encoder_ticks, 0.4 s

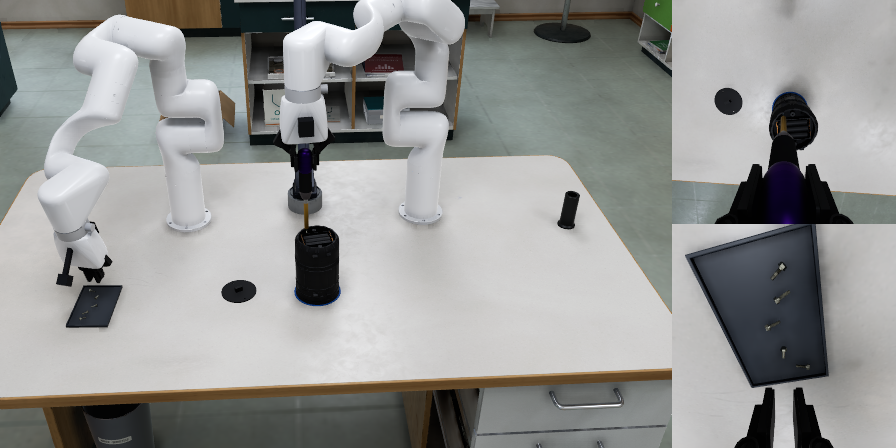R joints 1 7 -29 135 1 52 -13, 386 -513 76, -23 7 -97, -27 -96 0, 15. L joints 4 -6 41 101 4 84 49, 370 -3 355, 0 1 -100, -9 100 1, 35. Camera 1772 -24 1119, -83 5 -56, 6 100 0
2054,2130,1723,3586,2056,2642,1898,15,2092,1984,2512,3193,2089,3002,2609,35

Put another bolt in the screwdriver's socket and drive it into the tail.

2117,2160,1661,3594,2089,2614,1880,11,2092,1984,2512,3191,2089,3004,2609,0
